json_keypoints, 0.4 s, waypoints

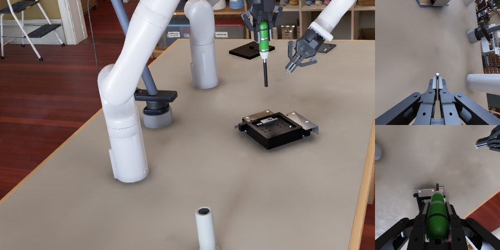R 356 98 280, 2 -3 -100, 77 64 -1, 31. L 390 332 81, -54 -52 -66, -75 -4 66, 2. Camera 810 -1582 851, -36 82 -44, 93 35 -12
{"right": {"points": [354.4, 101.5, 400.4, 336.8, 82.0, 280.5, 375.7, 114.4, 280.3]}, "left": {"points": [454.5, 395.1, 160.1, 381.1, 331.9, 88.4, 398.0, 332.9, 73.7]}}

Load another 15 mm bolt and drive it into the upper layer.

{"right": {"points": [333.9, 130.0, 401.5, 327.9, 120.4, 281.6, 343.5, 133.4, 281.5]}, "left": {"points": [444.1, 328.2, 148.0, 363.8, 266.6, 82.6, 381.3, 258.9, 72.1]}}
